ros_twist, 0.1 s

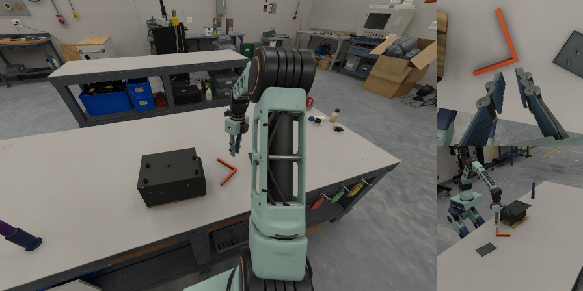R 537 -160 153, -4 1 -100, 45 -89 -3, 22. Base. Camera 0 107 691, 72 -25 -65, -32 -95 0

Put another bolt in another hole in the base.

twist: {linear: {x: 0.006, y: -0.081, z: -0.030}, angular: {x: -0.07, y: 0.03, z: -1.08}}
gripper: {position: 0.022}
cmd_vel: {linear: {x: 0.000, y: 0.000}, angular: {z: 0.00}}
